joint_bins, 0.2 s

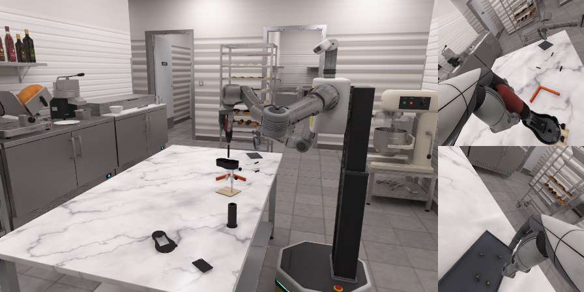R joints 9 16 18 91 -12 -77 44, 527 -582 806, 0 0 -100, 51 -86 0, 3, tips 17 37 122, 19 65 124, 7 47 80, -11 44 72. L joints 41 71 -28 130 88 -66 3, 547 229 1119, 1 -5 -100, -52 85 -5, 26, tips 15 -30 134, 27 -75 136, 7 -70 135, -11 -68 131. Torso joints 801. Base. Camera 141 1751 1424, 28 -93 -24, -96 -29 0

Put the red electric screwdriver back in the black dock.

128 128 128 128 128 128 128 8 128 128 128 128 128 128 128 128 128 128 128 128 116 141 140 127 129 138 135 26 128 128 128 128 128 128 128 128 128 128 128 128 128 128 128 128
